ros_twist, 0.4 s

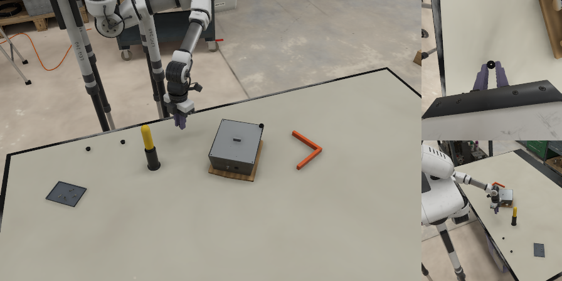R 585 160 82, 4 -6 -100, 85 53 0, 17. Base. Camera 1526 21 954, -67 18 -72, 30 95 -4

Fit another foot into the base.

twist: {linear: {x: 0.070, y: 0.175, z: 0.074}, angular: {x: -0.74, y: -0.62, z: 0.61}}
gripper: {position: 0.000}
cmd_vel: {linear: {x: 0.000, y: 0.000}, angular: {z: 0.000}}
